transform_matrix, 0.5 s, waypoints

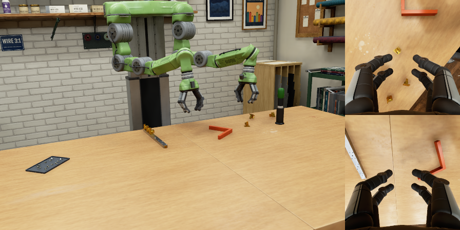R 548 31 901, 16 5 -99, -4 100 4, 41, tips 19 -29 146, 18 29 146, -18 28 147, -18 -29 147. L 502 369 898, 9 -17 -98, -87 -50 1, 44, tips 18 30 146, 18 -30 146, -18 -30 146, -18 30 146. Base. Camera 1859 -553 1242, -91 33 -25, 35 93 -5
right matrix: -0.986 -0.038 0.160 0.548 -0.030 0.998 0.050 0.031 -0.162 0.045 -0.986 0.901; gripper: 0.041; thumb: 0.019 -0.029 0.146; index: 0.018 0.029 0.146; middle: -0.018 0.028 0.147; ring: -0.018 -0.029 0.147
left matrix: 0.489 -0.868 0.088 0.502 -0.852 -0.496 -0.168 0.369 0.189 0.007 -0.982 0.898; gripper: 0.044; thumb: 0.018 0.030 0.146; index: 0.018 -0.030 0.146; middle: -0.018 -0.030 0.146; ring: -0.018 0.030 0.146
base: 0.000 0.000 0.000

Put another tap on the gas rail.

right matrix: -0.987 -0.037 0.159 0.548 -0.031 0.999 0.042 0.032 -0.160 0.036 -0.986 0.901; gripper: 0.042; middle: -0.018 0.029 0.147; ring: -0.018 -0.029 0.146
left matrix: 0.497 -0.868 -0.003 0.497 -0.868 -0.497 -0.005 0.394 0.003 0.005 -1.000 0.844; gripper: 0.045; thumb: 0.018 0.031 0.146; middle: -0.018 -0.031 0.146
